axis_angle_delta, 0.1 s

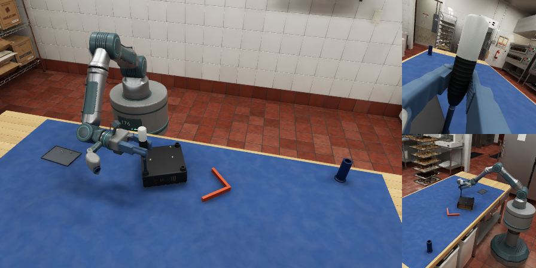R 683 332 204, 16 99 -1, 99 -16 0, 26. Base. Camera 1429 695 884, -79 -17 -59, -23 97 3

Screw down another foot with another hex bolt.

position: -0.1 0.0 -0.3; gripper: 0.0
base: 0.0 0.0 0.0
